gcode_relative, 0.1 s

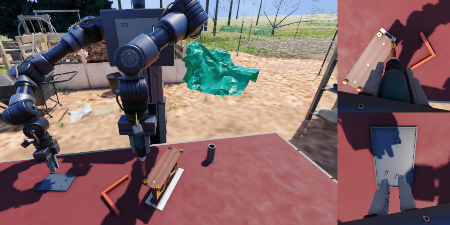R 520 -364 89, 10 6 -99, -97 -23 -11, 16. L 610 76 290, 0 0 -100, 2 -100 0, 34. Base. Camera 1036 199 665, -88 -5 -48, -5 100 -2

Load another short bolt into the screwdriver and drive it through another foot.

T1 G91 G1 X0.2 Y-9.4 Z-7.9 A-0.8 B1.3 C-2.2 S16.3
T2 G91 G1 X0.0 Y0.0 Z0.0 A0.0 B0.0 C0.0 S24.6
